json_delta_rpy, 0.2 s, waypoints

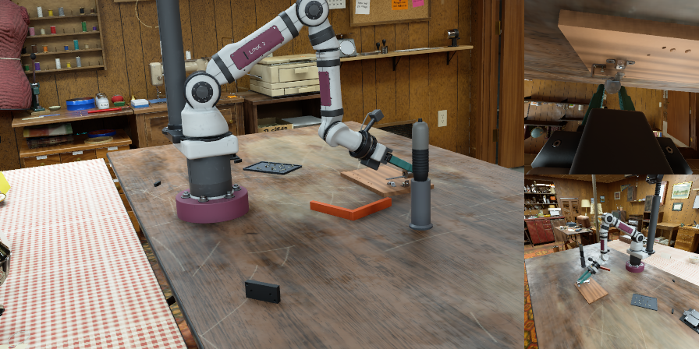R 500 -59 46, 87 2 -50, -3 100 1, 26. Camera -315 -1402 450, 29 92 -25, 95 -32 -7

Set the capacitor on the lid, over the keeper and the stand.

{"arm": {"position": {"x": 0.3, "y": -0.4, "z": -3.1}, "rotation": {"roll": -0.4, "pitch": -0.3, "yaw": 0.0}, "grip": 0.20}}
